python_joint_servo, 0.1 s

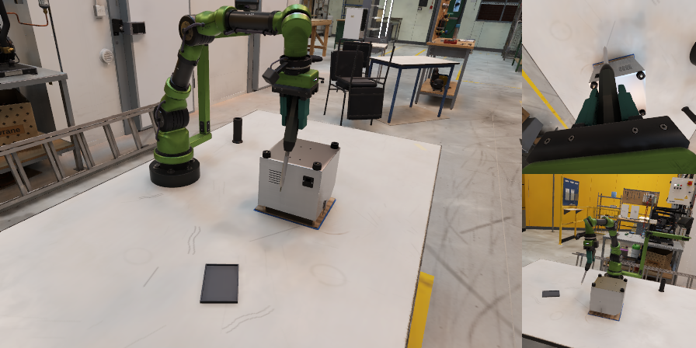R joints 17 24 6 64 -138 -113 117, 454 -76 308, 2 14 -99, -100 3 -1, 33. Camera 752 -830 563, -40 80 -45, 88 47 5
arm.servo_j([0.300, 0.427, 0.108, 1.117, -2.403, -1.971, 2.044])
arm.gripper.move(0.033)

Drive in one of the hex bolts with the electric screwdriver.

arm.servo_j([0.274, 0.422, 0.123, 1.004, -2.286, -2.133, 2.213])
arm.gripper.move(0.000)
